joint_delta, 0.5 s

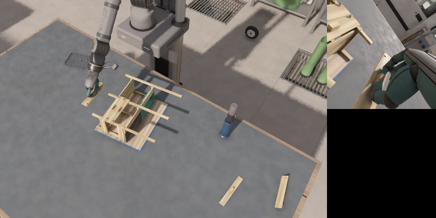R joints -18 33 -7 106 -47 3 50, 565 102 133, 5 -4 -100, 99 13 5, 6, tips 14 26 90, 15 53 91, 5 38 53. Torso joints 565. Base. Camera 1060 824 1138, -49 -33 -81, -57 82 1

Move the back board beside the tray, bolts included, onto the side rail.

R505485551465522571493494t500505498i500495499m500500500 B500500500
